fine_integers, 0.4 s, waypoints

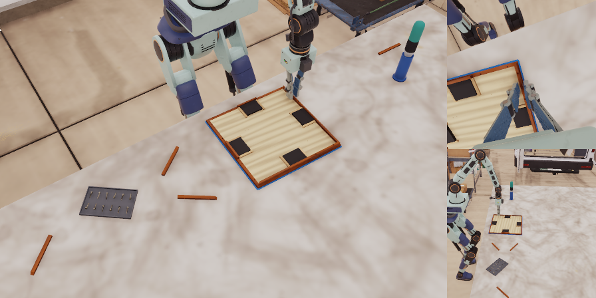R 411 85 35, 0 0 -100, 6 100 0, 13. Base. Camera 1209 -714 1099, -53 34 -78, 56 83 -1
41100,8549,3520,-914,-31378,-20,1296,0,0,0

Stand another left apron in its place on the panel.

40581,11893,6138,547,-31392,-32,1600,-1,1,0
